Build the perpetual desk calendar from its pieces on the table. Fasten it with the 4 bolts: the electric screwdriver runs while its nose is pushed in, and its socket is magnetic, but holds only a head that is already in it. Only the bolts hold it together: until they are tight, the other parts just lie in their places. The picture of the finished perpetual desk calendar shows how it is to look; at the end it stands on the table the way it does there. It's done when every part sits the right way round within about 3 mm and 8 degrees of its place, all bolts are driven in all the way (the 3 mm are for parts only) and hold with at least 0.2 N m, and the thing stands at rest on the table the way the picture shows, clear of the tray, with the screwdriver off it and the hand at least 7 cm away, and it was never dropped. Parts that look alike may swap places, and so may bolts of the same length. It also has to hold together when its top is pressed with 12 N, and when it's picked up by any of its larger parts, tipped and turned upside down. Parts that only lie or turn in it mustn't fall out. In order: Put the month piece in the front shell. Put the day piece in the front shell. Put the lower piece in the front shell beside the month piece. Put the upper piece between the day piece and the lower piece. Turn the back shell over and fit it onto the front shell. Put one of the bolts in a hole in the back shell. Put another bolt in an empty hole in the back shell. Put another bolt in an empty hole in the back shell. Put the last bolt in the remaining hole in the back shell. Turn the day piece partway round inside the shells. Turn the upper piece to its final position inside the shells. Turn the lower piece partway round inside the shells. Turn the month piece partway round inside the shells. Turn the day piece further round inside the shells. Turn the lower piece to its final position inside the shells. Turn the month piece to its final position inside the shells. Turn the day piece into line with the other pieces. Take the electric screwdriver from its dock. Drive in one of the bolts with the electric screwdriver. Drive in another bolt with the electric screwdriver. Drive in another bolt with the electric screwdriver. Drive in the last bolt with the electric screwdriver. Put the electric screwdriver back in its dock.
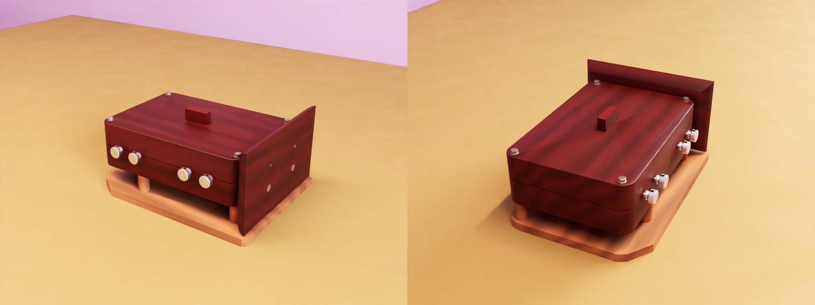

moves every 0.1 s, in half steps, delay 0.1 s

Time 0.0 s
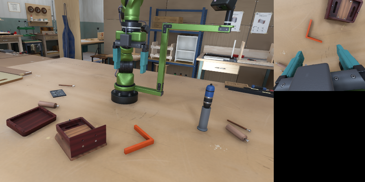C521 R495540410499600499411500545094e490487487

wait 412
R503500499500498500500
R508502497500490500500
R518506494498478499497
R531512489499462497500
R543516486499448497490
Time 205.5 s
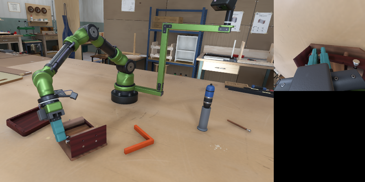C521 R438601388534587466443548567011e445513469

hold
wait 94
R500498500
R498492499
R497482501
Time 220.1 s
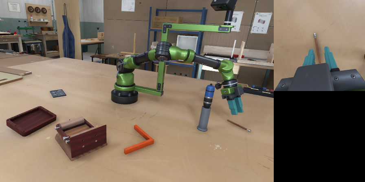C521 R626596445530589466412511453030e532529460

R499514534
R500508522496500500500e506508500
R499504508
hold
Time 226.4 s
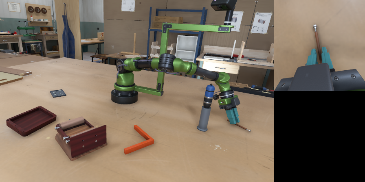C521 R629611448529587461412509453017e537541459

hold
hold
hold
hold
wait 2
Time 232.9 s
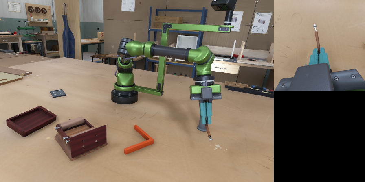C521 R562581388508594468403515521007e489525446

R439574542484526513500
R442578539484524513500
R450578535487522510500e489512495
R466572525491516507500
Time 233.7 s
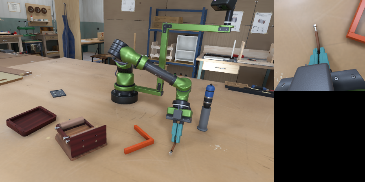C521 R543610401485587453411509544007e482528445

hold
hold
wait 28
R500502500
hold
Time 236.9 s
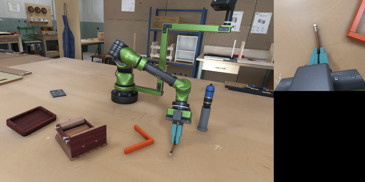C521 R543610401486587453411509544007e482528445

R501504498
R501506498
R500506500
R500504500500500500514
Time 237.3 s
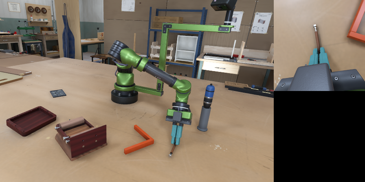C521 R543611401486587453411509544007e482529444

R500502500500500500508
hold
hold
hold
hold
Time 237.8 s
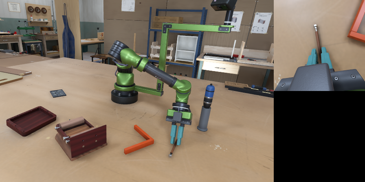C521 R543611401486587453411509544015e482529444

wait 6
R500500500500500500503
R499494502
R498484499501500498509
R496472494508500497500
R494464484514500497507
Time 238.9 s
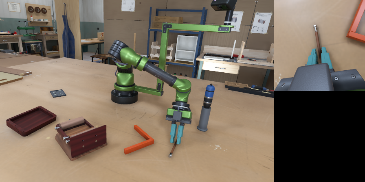C521 R543610401486587453411509544020e482528445

R488466473522500494500e476504501
R481474462530498491505
R475478450535498489500
R475478446535498489503
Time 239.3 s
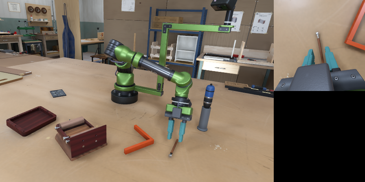C521 R540603395490594468411506545032e478528445

R475482450533498490500
R479484457527498492500
R486488470520498493500
R492492483512500497500
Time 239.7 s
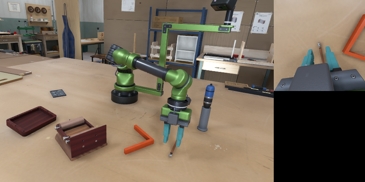C521 R535599385497600492411501545035e481533443

R495498491505500498500
hold
hold
hold
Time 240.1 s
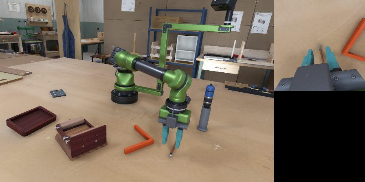C521 R534598382500600498411501545035e483535442

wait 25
R500502500500500500503
R501510498
R501526498500500500491
R501546498e497530492
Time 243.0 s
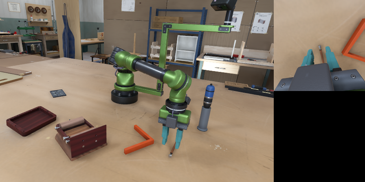C521 R534599382500600498411501545035e483535442

R500556500500500500486
R500554500500498500500
R499540502500498500486
R500524500500500500500
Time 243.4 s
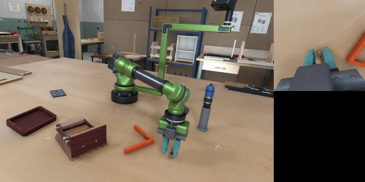C521 R534610382500600498411501545021e482541440

R500510500
hold
R500500500
R500500500500500500486
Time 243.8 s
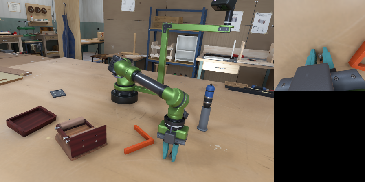C521 R534613382500600498410501545020e482543440

hold
hold
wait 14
R498494499
R496482498
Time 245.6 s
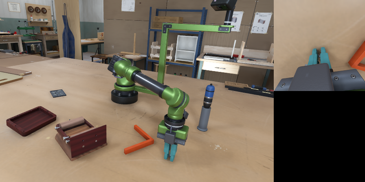C521 R534613382500600498410501545011e482543440

R487462501502502501500
R474444504503504503500
R450436509507506505500e475462513
R429434513508506506500
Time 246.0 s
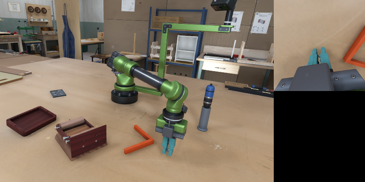C521 R531605382499600499411499546011e481538441

R412440517510508507500
R403448520511510509500
R399452518511512511500e458466523
R400452516511512511500
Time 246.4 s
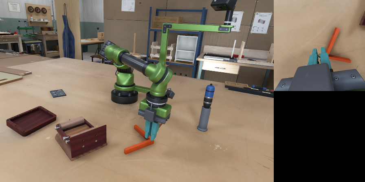C521 R513592386494600506414492551011e472528446

R400454516511510509500
R401456519511510509500
R399464518511512511500
R397478517510512513500e474486520
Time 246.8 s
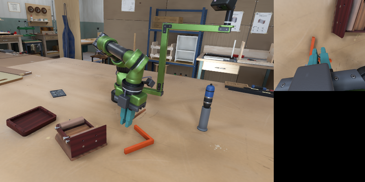C521 R491582390488598514420482557011e465521452

R397494517511510511500
R397508517511510511500
R395514517510512513500
R390518519510512513500
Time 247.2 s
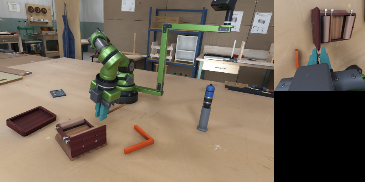C521 R469580394481596523427471561011e459519455

R392520519508510512500e469514506
R393520516508510512500
R401520514508510512500
R409522514508508512500
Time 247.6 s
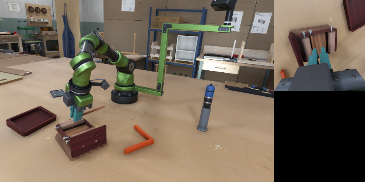C521 R445584398475592531435460565011e453522457

R426530510506506511500
R446538505505506509500
R469534502
R487524501
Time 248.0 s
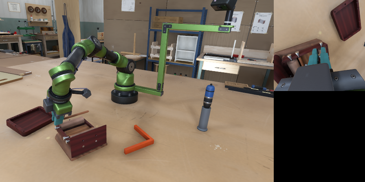C521 R429591400470588537442452566011e451527455

R497512501
R500504500
hold
hold
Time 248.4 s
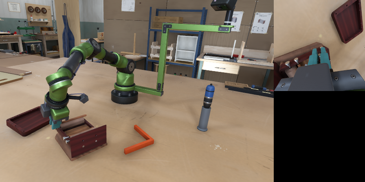C521 R427594400470588537443452566011e450529455

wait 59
R500502500499500502500
R500506500e491504505
R500514500496500505500
R500522500495498507500
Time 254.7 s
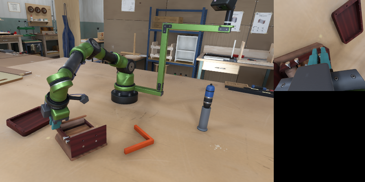C521 R427594400469588537443452567011e449529455

R500524500495498507500
R500520500495500507500
R500512500496500505500
R500504500
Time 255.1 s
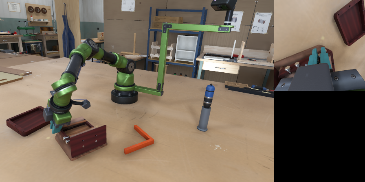C521 R427599400464587533445452568011e447530456

R502502501
hold
hold
hold
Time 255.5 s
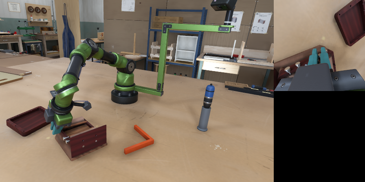C521 R427600400463587532445452568011e447529457

R500504500503502499500
R500506500503502497500
R502506501502500496500
R502504501502500496500
R502504501503500497500
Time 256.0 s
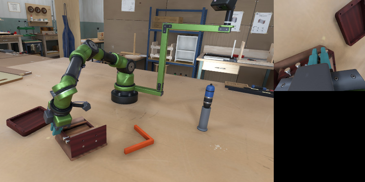C521 R427601400465587534444451568011e447531456

R502504501
hold
hold
hold
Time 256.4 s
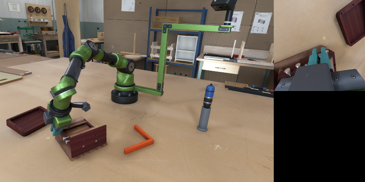C521 R427601400466587535444451567011e447531455

hold
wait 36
R502500501501500498514
R502500501501500498503
hold
